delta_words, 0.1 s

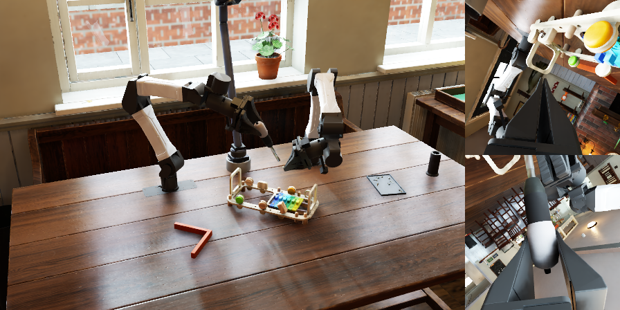R 88 668 1552, 90 30 -32, 43 -44 79, 34. L 187 837 1596, -91 41 7, 4 27 -96, 2. Camera 952, 0 44 90, 100 1 0

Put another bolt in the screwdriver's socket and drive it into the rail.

R tipaway 0 close 10 L left 4 up 7 near 2 tipnear 1 cw 1 close 2
